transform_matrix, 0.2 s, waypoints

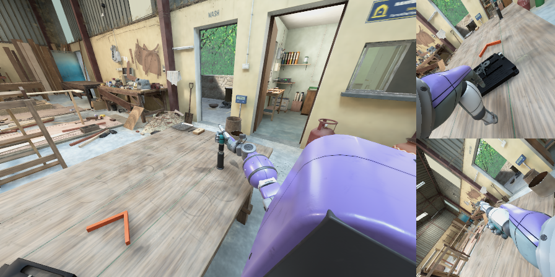R 543 -642 209, 91 42 0, 42 -91 1, 0, tips 65 95 80, 22 49 76, 5 49 78, -12 49 78. L 551 275 91, 3 -2 -100, -42 91 -3, 51, tips 15 -2 125, 15 -91 125, 7 -44 75, -10 -40 66. Base. Head -54 26. Camera 154 -74 537, 52 -73 -44, -81 -58 0
right matrix: -0.001 0.422 0.907 0.543 0.007 -0.907 0.422 -0.642 1.000 0.006 -0.002 0.209; gripper: 0.000; thumb: 0.065 0.095 0.080; index: 0.022 0.049 0.076; middle: 0.005 0.049 0.078; ring: -0.012 0.049 0.078
left matrix: -0.909 -0.416 0.031 0.551 -0.417 0.909 -0.019 0.275 -0.021 -0.031 -0.999 0.091; gripper: 0.051; thumb: 0.015 -0.002 0.125; index: 0.015 -0.091 0.125; middle: 0.007 -0.044 0.075; ring: -0.010 -0.040 0.066
base: 0.000 0.000 0.000
head: -0.946 0.458

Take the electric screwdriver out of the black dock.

right matrix: 0.006 0.423 0.906 0.542 0.008 -0.906 0.423 -0.643 1.000 0.005 -0.009 0.228; thumb: 0.065 0.096 0.080; index: 0.022 0.048 0.072; middle: 0.005 0.047 0.073; ring: -0.012 0.048 0.075
left matrix: -0.909 -0.416 0.033 0.551 -0.417 0.909 -0.005 0.275 -0.028 -0.019 -0.999 0.091
head: -0.945 0.458
